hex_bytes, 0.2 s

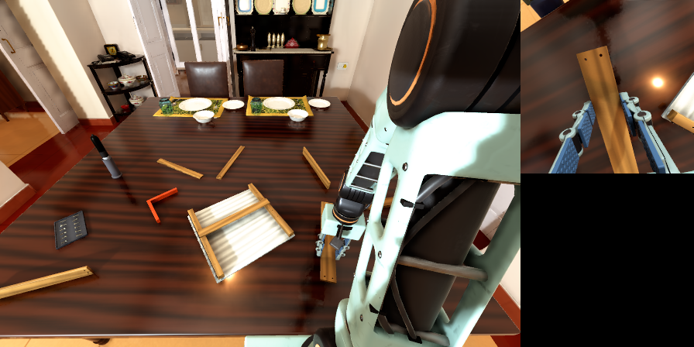R 214 596 318, 0 100 -1, -97 0 23, 43. Base. Camera 690, 0 66 75, 100 0 0

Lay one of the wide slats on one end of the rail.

7B090C807816819514C23800800800
